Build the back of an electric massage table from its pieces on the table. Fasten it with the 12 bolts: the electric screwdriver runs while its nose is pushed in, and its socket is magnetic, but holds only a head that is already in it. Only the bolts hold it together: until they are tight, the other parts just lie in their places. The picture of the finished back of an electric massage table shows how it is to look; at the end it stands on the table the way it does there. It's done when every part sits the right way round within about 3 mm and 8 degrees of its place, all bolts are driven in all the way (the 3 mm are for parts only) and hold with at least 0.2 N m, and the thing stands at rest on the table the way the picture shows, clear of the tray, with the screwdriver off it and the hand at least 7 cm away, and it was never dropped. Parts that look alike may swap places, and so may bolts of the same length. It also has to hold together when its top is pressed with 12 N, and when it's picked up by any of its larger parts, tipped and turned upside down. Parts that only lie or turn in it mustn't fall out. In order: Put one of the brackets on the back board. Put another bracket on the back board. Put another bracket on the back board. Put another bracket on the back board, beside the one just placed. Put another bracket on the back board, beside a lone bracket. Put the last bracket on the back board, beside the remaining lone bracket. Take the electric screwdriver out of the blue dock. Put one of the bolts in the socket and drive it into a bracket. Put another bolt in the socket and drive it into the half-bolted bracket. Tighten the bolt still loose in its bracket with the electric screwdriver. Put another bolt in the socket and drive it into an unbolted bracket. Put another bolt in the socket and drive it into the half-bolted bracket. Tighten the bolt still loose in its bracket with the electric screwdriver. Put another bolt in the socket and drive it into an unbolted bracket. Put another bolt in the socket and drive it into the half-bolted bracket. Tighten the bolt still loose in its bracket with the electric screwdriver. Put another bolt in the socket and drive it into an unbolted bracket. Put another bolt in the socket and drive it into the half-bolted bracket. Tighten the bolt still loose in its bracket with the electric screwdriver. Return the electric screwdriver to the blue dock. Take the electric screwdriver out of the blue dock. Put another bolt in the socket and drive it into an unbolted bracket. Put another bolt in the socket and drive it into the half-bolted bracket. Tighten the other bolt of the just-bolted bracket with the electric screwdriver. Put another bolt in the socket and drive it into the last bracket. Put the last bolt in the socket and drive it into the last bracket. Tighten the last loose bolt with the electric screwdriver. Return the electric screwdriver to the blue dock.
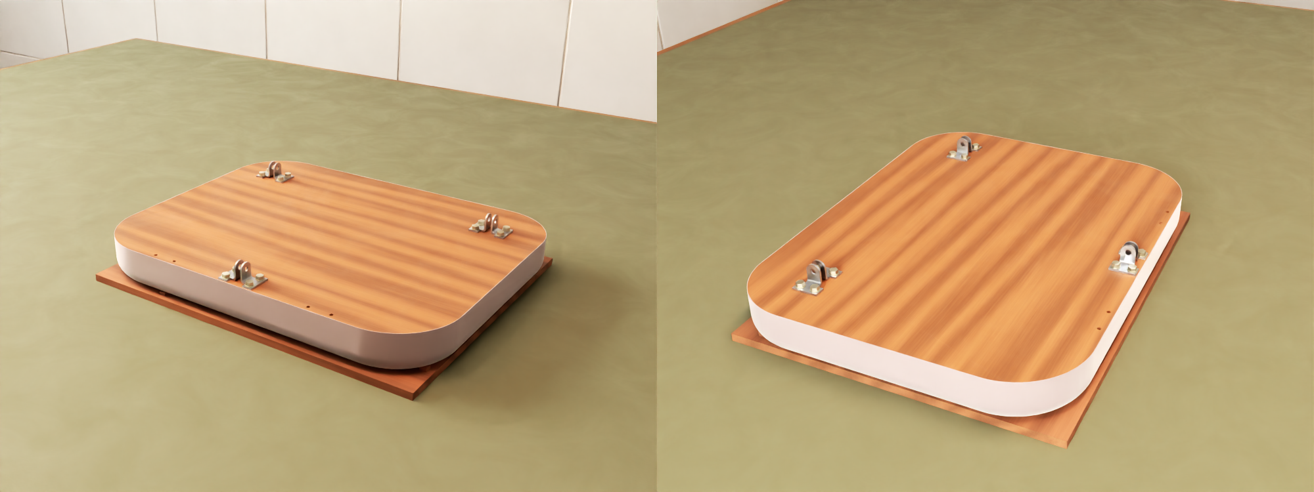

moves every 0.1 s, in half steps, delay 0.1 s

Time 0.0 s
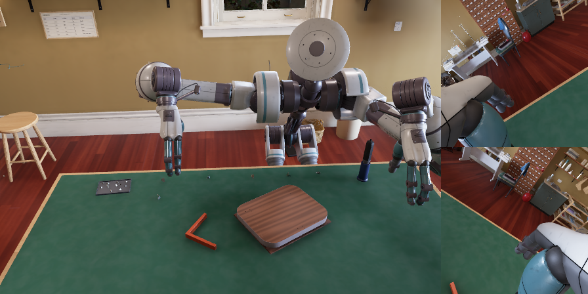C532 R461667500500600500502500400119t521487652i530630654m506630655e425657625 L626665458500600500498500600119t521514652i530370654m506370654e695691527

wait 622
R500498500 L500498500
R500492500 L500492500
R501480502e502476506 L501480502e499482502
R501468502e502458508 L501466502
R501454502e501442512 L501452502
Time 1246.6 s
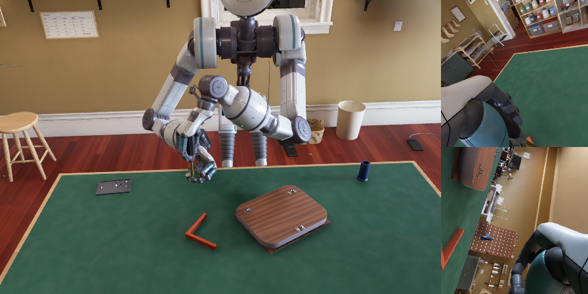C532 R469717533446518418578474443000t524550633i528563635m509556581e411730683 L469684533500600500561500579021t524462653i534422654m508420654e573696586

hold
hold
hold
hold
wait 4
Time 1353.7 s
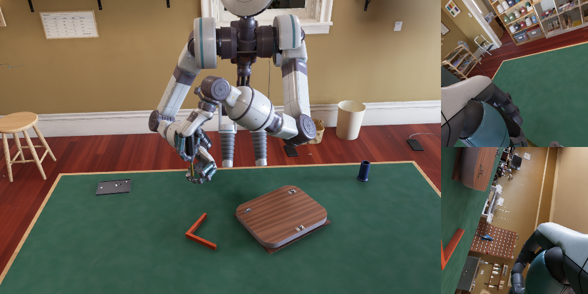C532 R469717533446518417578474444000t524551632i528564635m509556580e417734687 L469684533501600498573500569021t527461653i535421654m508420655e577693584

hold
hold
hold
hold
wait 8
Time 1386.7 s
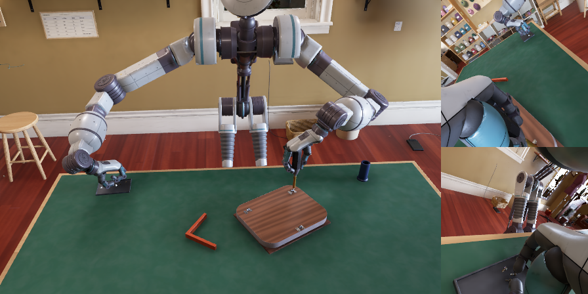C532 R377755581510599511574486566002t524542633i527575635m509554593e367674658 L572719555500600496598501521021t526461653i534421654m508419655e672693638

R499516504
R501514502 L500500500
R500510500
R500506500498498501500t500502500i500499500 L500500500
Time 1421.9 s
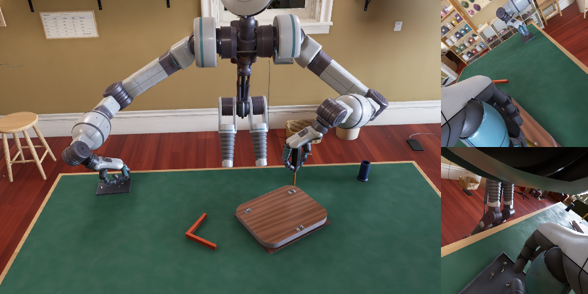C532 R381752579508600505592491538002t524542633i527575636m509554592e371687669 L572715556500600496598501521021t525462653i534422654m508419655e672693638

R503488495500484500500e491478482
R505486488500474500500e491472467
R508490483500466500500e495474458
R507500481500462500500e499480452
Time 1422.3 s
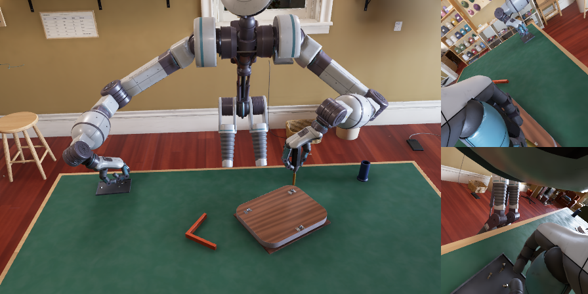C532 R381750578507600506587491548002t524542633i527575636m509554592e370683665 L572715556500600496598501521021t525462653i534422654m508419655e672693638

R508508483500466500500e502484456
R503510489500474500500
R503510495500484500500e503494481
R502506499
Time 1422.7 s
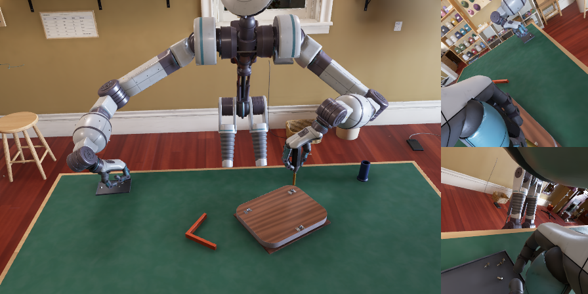C532 R383751575506600507574491567002t524542633i527575636m509554592e370680657 L572715556500600496598501521021t525462653i534422654m508419655e671693638

hold
R500500500
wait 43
R499500502
R499502504
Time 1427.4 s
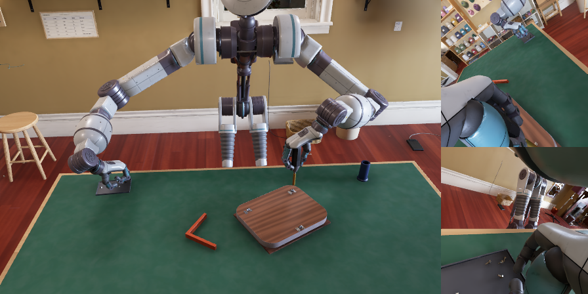C532 R383752575506600507572491569002t524542633i527575636m509554592e370680656 L572715556500600496598501521021t525462653i534422654m508419655e672693638

R498506507
R497508511
R494512516500502500500
R495514518
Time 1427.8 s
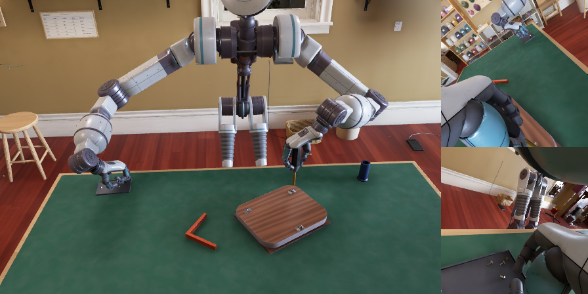C532 R382753577506600507572491569002t524542633i527575636m509554592e370679658 L572715556500600496598501521021t525462653i534422654m508419655e672693638

R496518516500502500500
R497520513501502502500
R496520509
R499516504
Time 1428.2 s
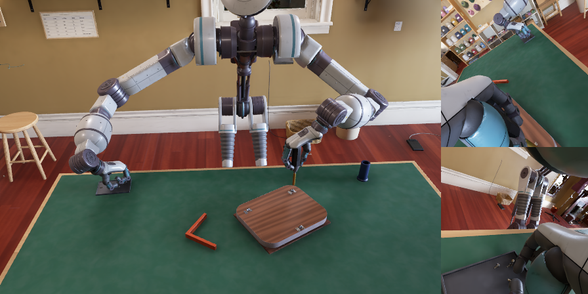C532 R381756579505600507573491568002t524542633i527575636m509554592e369679659 L572715556500600496598501521021t525462653i534422654m508419655e672693638

R500512500
R500508500
R500504500t500504501i500496500
Rt500505501i501495500
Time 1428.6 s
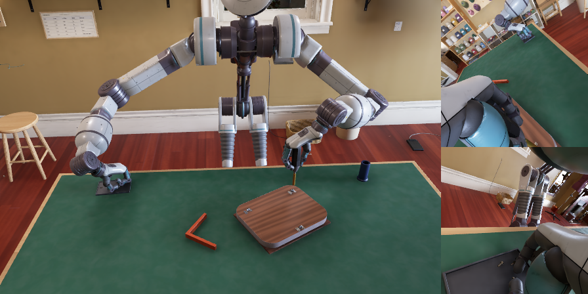C532 R381759580505600508573491568002t524542633i527575636m509554592e370680659 L572715556500600496598501521021t525462653i534422654m508419655e672693638

Ri501495500
Rt500503500i501495500
Rt500503500i500495500
Rt500503500i500499500
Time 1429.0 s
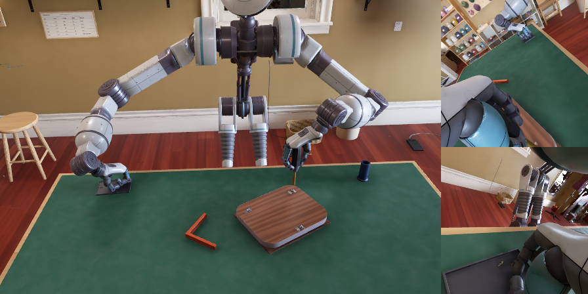C532 R381759580505600507573492568000t524547633i528569636m509554592e370680659 L572715556500600496598501521021t525462653i534422654m508419655e671693638

Rt500500499i500499499
Rt501502498i501497498m500500497
Rt501503498i501496498m500499496
Ri501495498m500500496
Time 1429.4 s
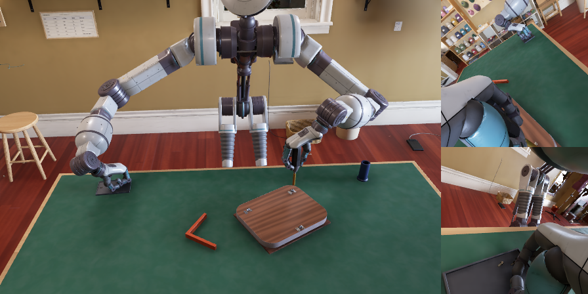C532 R381759580505600507573491568000t524547633i528568635m509554591e370680659 L572715556500600496598501521021t525462653i534422654m508419655e671693638

Rm500500496
Rm500500496
Rm500500496
Rm500500496
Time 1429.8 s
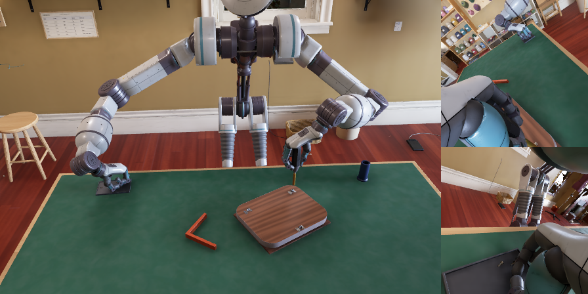C532 R381759580505600507573491568000t524547633i528567635m509554585e370680659 L572715556500600496598501521021t525462653i534422654m508419655e672693638

Rm500500496
Rm500500496e517538508
Rm500501497
hold
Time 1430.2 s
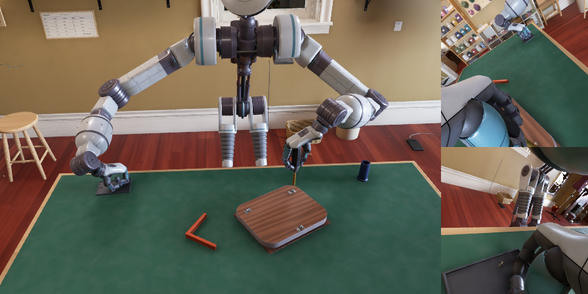C532 R381759580505600507573491568000t525547632i528567635m509554580e372685660 L572715556500600496598501521021t525462653i534422654m508419655e672693638

R498502501500500500500m500501499
Rm500501499
hold
hold
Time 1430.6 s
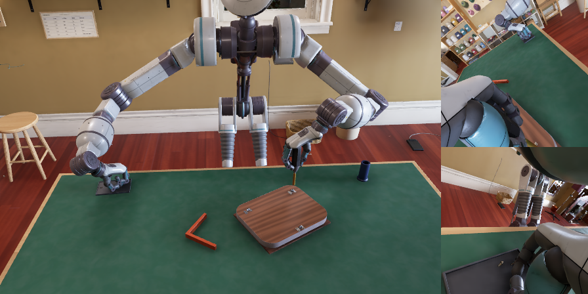C532 R381759580505600507573491568000t525547632i528567635m509556579e372685660 L572715556500600496598501521021t525462653i534422654m508419655e672693638

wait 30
Rt500504499
hold
hold
hold
R501500502
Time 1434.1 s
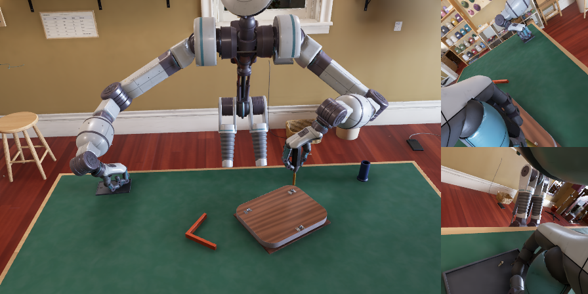C532 R381759580505600507573491568000t524547633i528567635m509556579e372685660 L572715556500600496598501521021t525462653i534422654m508419655e672693638

R501494502
R500486500499504504500
R501476498501510510500i500495497
R507476496503518518500t500504499
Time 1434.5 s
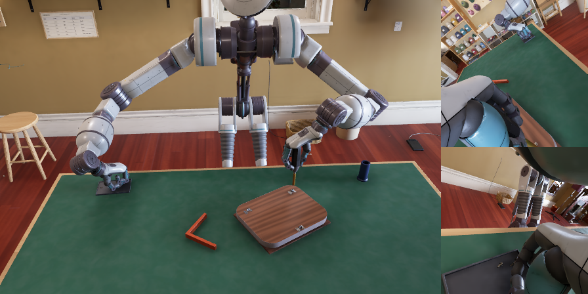C532 R381757580503600507574493566000t524548633i528566635m509556579e371683661 L572715556500600496598501521021t525462653i534422654m508419655e672693638

R513480494502524522500
R517484493501528525500t501504498
R516486491501530527500t501502499i500498500m500500501
R516490491501532527500m500499503
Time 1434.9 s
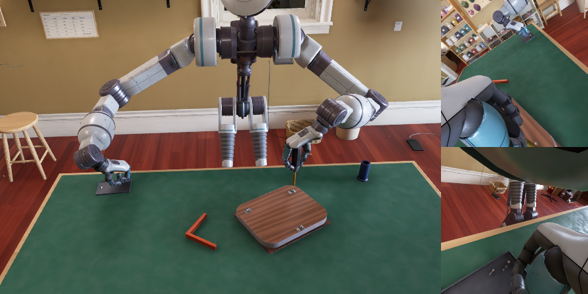C532 R383753579488599509585505552000t524550632i528564634m509556579e369681663 L572715556500600496598501521021t525462653i534422654m508419655e672693638

R516492489501532525500
R518492489500532523500m500499503
R518492489498534521500i500498499
R518494489497534519500t501503499
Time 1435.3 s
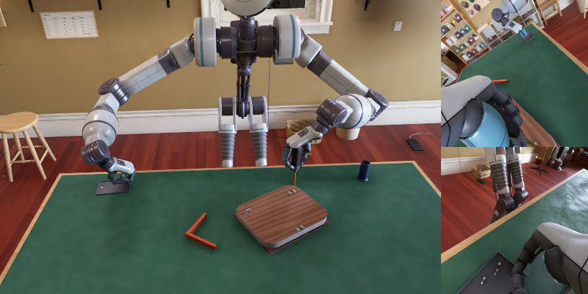C532 R386751577473595515592521532000t524549633i528564635m509555582e369680664 L572715556500600496598501521021t525462653i534422654m508419655e672693638

R518494489495534520500
R520496488495534518500
R518496489495536518500m500500501
R518498489494536516500
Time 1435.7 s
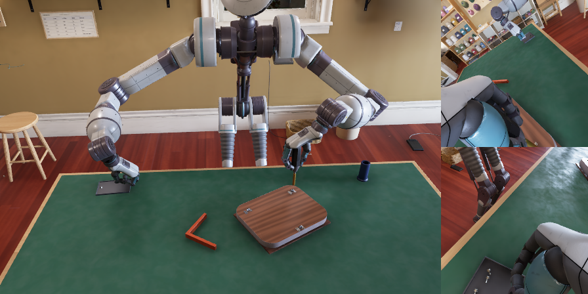C532 R389750575465592520594534511000t524550633i528564635m509555583e369680665 L572715556500600496598501521021t525462653i534422654m508419655e672693638

R517498487492536515500
R518498489490536515500
R516496489490536515500
R516498489489536511500
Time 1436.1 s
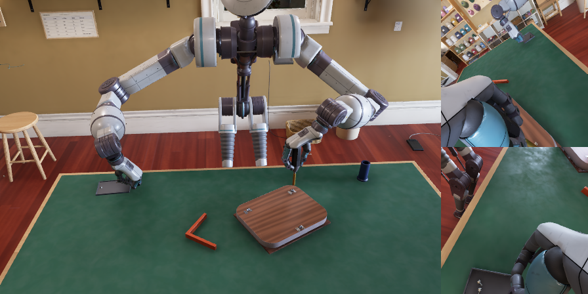C532 R392749572460588525588544485000t524550633i528564635m509555583e368681666 L572715556500600496598501521021t525462653i534422654m508419655e672693638

R517498487488536509500
R517500487488536508500
R516500489486536508500
R516498489485538506500
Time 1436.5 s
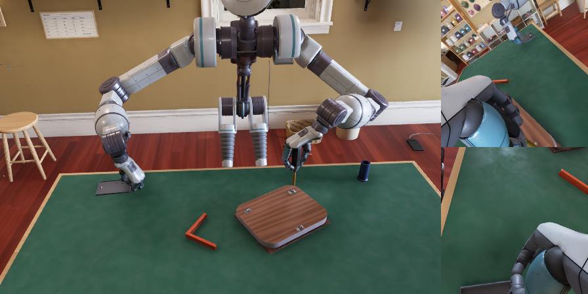C532 R396749570460587530577549460000t524550633i528564635m509555583e368681669 L572715556500600496598501521021t525462653i534422654m508419655e672693638

R516500489485538506500
R515500488485536504500
R516502489482536501500
R514502490481536499500
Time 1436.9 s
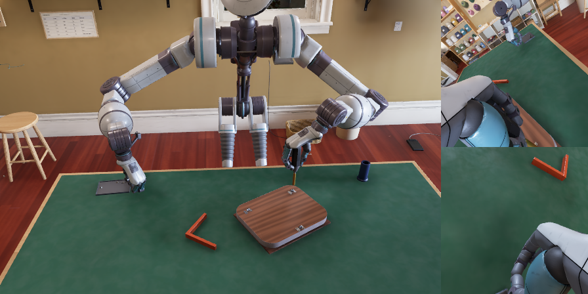C532 R400749567465589531559546434000t524550633i528564635m509555583e369683673 L572715556500600496598501521021t525462653i534422654m508419655e672693638

R514504492481534499500 Lt500475491
R514504490481534497500
R514506492481534497500
R512508492480534495500
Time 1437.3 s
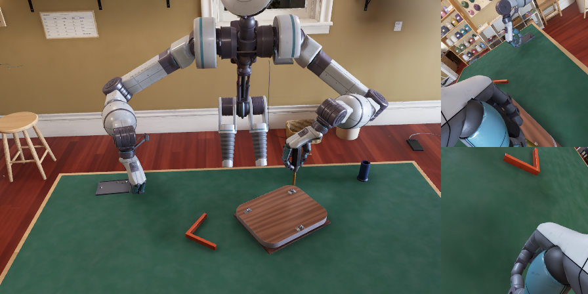C532 R403750565473592527543537417000t524550633i528564635m509555583e370686678 L572715556500600496598501521021t525462653i534422654m508419655e672693638

R511510493479534493500
R511512495478534489500
R509514495478532489500
R508516498476530490500
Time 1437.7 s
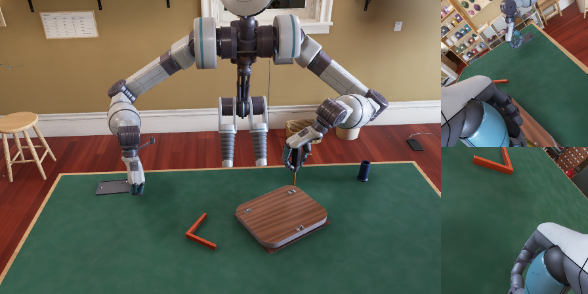C532 R406752563486597518519521404000t524550633i528564635m509555583e375695688 L572715556500600496598501521021t525462653i534422654m508419655e672693638

R506518498476530488500
R504522501477528485500
R502522501480526487500
R502522501483520490500
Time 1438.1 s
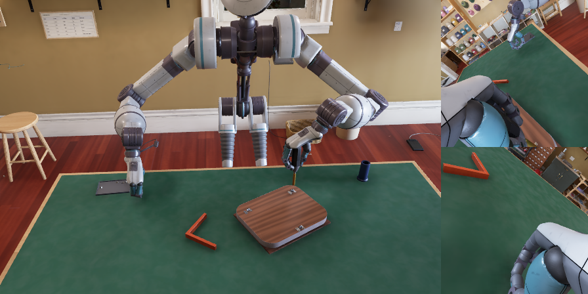C532 R407756562498600504500504400000t524550633i528564635m509555583e384706699 L572715556500600496598501521021t525462653i534422654m508419655e672693638

R502518501488512493500
R501514502493506498500t500501500i500499500
Rt500499500i500501500
R500502500
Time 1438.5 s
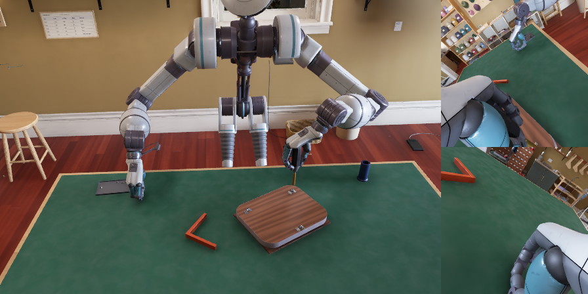C532 R408759562502600497492497400000t524550633i528564635m509555583e389710703 L572715556500600496598501521021t525462653i534422654m508419655e672693638

R500498500t500499500i500501500
R500494500499498498500t500498500i500501500
R498490501501494496500t500497500i499504500m500500502
R494486502502490491500t500493500i499508500m500500505
